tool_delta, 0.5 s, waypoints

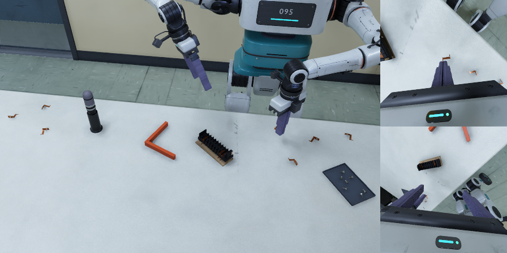R 40 757 1002, 40 89 -20, -26 32 91, 128. L 327 899 889, 0 100 -1, 80 1 60, 1. Base. Camera 961, 0 70 71, 100 0 0

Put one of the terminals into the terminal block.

R482483533521472589500 L500500500500500500499
